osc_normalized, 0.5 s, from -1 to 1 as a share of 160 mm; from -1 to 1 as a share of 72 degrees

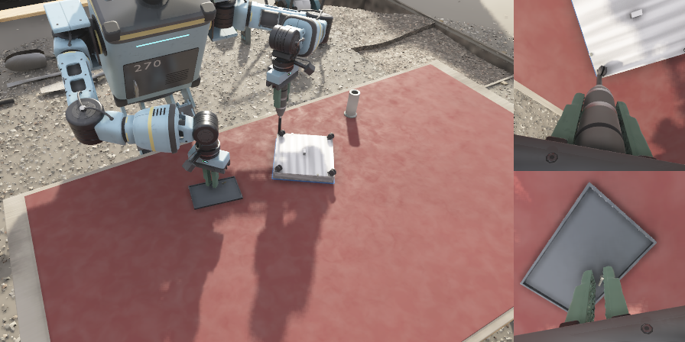R 544 -20 28, 1 0 -100, -75 -66 -1, 12. L 438 280 164, 1 0 -100, 43 -90 1, 36. Base. Camera 1362 -310 909, -63 34 -70, 47 88 1

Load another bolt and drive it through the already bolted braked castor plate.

[0.000, 0.000, 0.000, 0.000, 0.000, 0.000, 0.79, 0.000, 0.000, 0.000, 0.000, 0.000, 0.000, 0.99, 0.000, 0.000, 0.000]
